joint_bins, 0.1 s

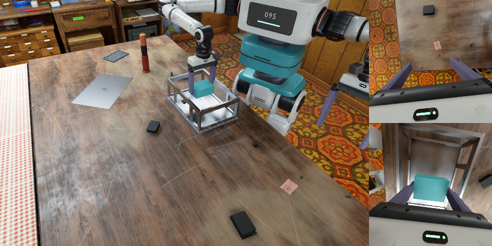R joints 89 47 -97 123 -95 84 7, 364 -170 872, 0 0 -100, 94 -35 0, 97. L joints 123 84 -112 113 -91 83 9, 446 419 998, 31 -1 -95, -33 -94 -10, 128. Torso joints 346. Base. Camera 1191 421 1522, -58 -49 -65, -64 76 0

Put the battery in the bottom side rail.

123 127 125 127 121 124 128 174 128 128 128 128 128 128 128 255 128 128 128 128
